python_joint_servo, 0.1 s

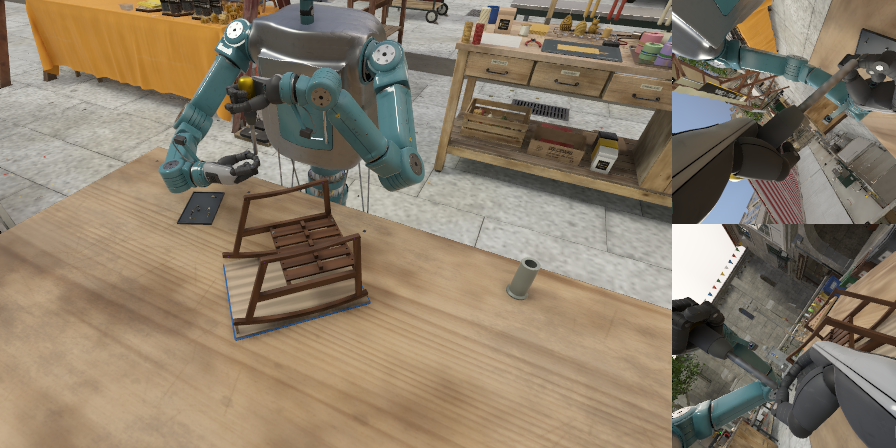R joints 59 14 -53 67 142 -72 6, 450 56 205, -83 51 20, 52 85 -1, 0, tips 18 40 106, 19 53 108, 7 44 65. L joints 57 29 -25 125 80 -54 -95, 507 21 358, 81 -58 -7, 58 82 2, 0, tips 35 -63 103, 19 -36 70, 6 -35 70. Torso joints 217. Base. Camera 1086 590 678, -68 -34 -65, -46 89 1
right.servo_j([1.028, 0.241, -0.923, 1.176, 2.479, -1.256, 0.111])
right.gripper.move(0.000)
right.move_thumb(0.018, 0.040, 0.106)
right.move_index(0.019, 0.053, 0.108)
right.move_middle(0.007, 0.044, 0.065)
left.servo_j([0.994, 0.499, -0.438, 2.189, 1.398, -0.944, -1.657])
left.gripper.move(0.000)
left.move_thumb(0.035, -0.063, 0.103)
left.move_index(0.019, -0.036, 0.070)
left.move_middle(0.006, -0.035, 0.070)
torso.move(0.217)
base.move(0.000, 0.000, 0.000)

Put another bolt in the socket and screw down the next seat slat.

right.servo_j([1.039, 0.229, -0.927, 1.151, 2.481, -1.285, 0.108])
right.move_thumb(0.018, 0.043, 0.104)
right.move_index(0.019, 0.051, 0.106)
right.move_middle(0.006, 0.044, 0.065)
left.servo_j([0.998, 0.499, -0.439, 2.189, 1.398, -0.947, -1.653])
left.move_thumb(0.034, -0.065, 0.102)
left.move_index(0.022, -0.046, 0.056)
left.move_middle(0.006, -0.047, 0.058)
